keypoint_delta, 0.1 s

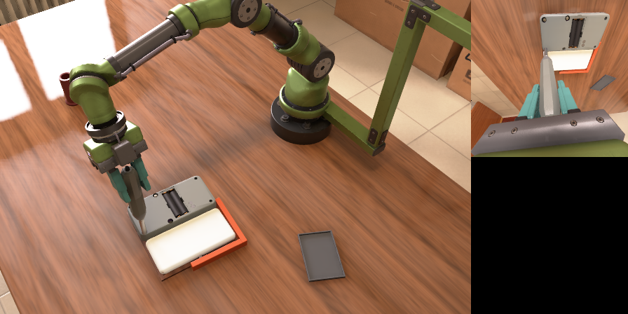R -191 713 534, 23 93 -28, 78 0 63, 34. Camera 912, 0 76 65, 100 0 0

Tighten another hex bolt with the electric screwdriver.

R500506500508500506492500494
